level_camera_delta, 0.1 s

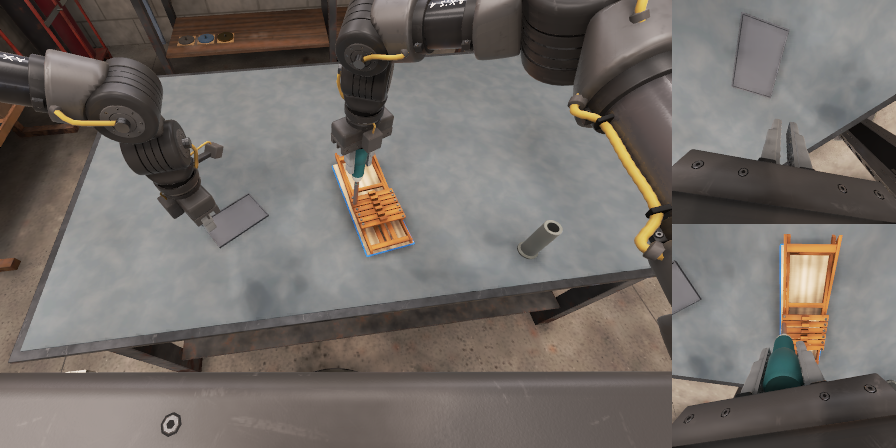R 49 504 468, -1 100 2, 86 0 51, 34. L -263 542 341, 0 100 0, 71 0 -70, 9. Base. Head 0 58. Camera 695, 0 85 53, 100 0 0

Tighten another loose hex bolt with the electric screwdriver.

R500504499499500500466 L500500500500500500501 B500500500
